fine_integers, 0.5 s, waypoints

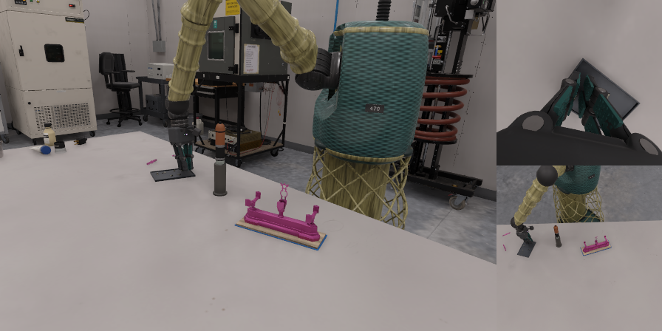R 305 -654 34, 7 14 -99, 87 -50 0, 10. Camera 1378 -160 429, -92 -22 -32, -24 97 3
30481,-65418,3354,-26429,-15303,-2000,1013

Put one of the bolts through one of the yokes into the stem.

30552,-65409,2403,-26636,-14798,-2096,1012
